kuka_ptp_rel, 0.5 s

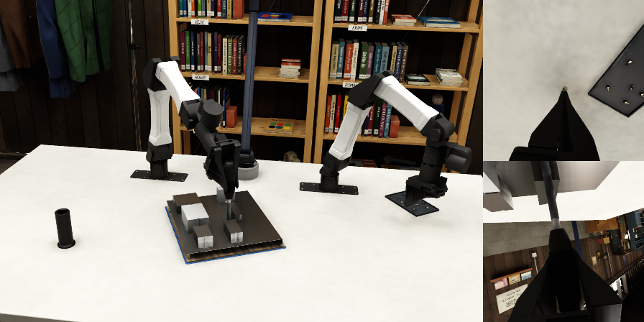R joints 41 4 113 -1 90 0, 428 14 164, 68 58 -44, -65 76 0, 33. L joints -56 17 100 65 82 -5, 241 529 59, 10 -10 -99, -77 62 -14, 1. Camera 1689 208 791, -91 -12 -40, -14 99 2

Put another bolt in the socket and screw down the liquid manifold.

R: PTP_REL {A1 0.20, A2 -2.46, A3 -3.64, A4 5.08, A5 -0.42, A6 0.07}
R: GRIP(22.6)
L: PTP_REL {A1 13.53, A2 1.34, A3 -0.90, A4 0.94, A5 -9.11, A6 13.02}
L: GRIP(0.0)
